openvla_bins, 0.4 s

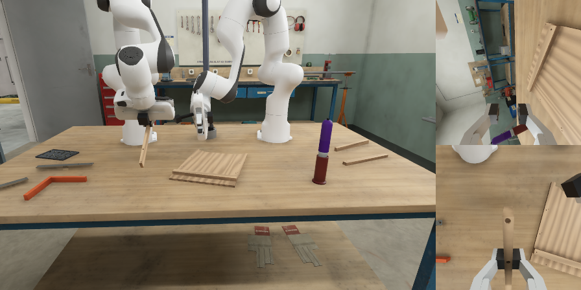R -257 -79 940, -4 63 77, 100 0 5, 9. L -70 -70 987, 3 65 -76, 5 76 65, 25. Camera 1186, 0 -94 -33

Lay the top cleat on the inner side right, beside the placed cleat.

136 115 121 160 104 91 0 117 107 140 77 124 134 111
